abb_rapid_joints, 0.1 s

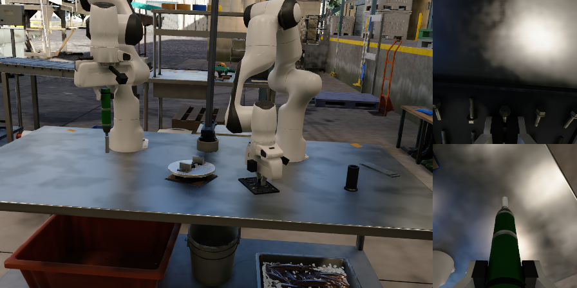R joints 65 -16 -54 131 -15 60 -30, 542 -292 1078, -1 -1 -100, 76 -65 0, 30. L joints 46 23 -19 151 36 11 -68, 432 233 779, -2 3 -100, 88 48 0, 3. Camera 1883 149 1309, -96 -6 -27, -7 100 4
T_ROB_R: MoveAbsJ [65.3,-16.0,-54.4,130.7,-15.3,60.0,-30.0], vmax, fine, tool0;
T_ROB_R: g_MoveTo 29.8;
T_ROB_L: MoveAbsJ [46.4,22.7,-18.9,151.5,35.7,10.6,-67.7], vmax, fine, tool0;
T_ROB_L: g_MoveTo 2.7;

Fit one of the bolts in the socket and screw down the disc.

T_ROB_R: MoveAbsJ [65.3,-16.1,-54.4,130.6,-15.4,60.2,-30.0], vmax, fine, tool0;
T_ROB_R: g_MoveTo 0.2;
T_ROB_L: MoveAbsJ [44.9,19.1,-18.2,152.4,38.5,12.3,-65.9], vmax, fine, tool0;
T_ROB_L: g_MoveTo 0.1;
